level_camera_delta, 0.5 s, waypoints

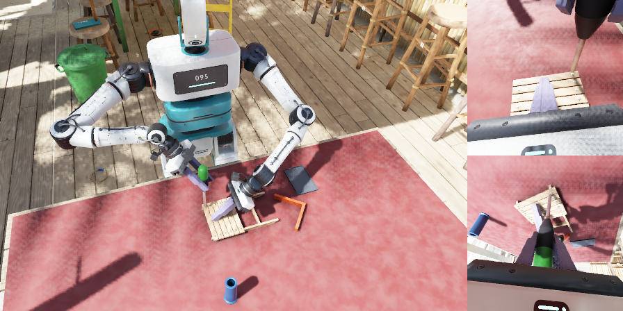R -84 1006 830, 62 76 -19, 29 0 96, 35. L -54 1147 777, -68 69 -24, -32 1 95, 0. Base. Camera 1186, 1 72 69, 100 -1 0

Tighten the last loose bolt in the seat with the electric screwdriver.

R501503502500500500465 L502511503502500498501 B500500500
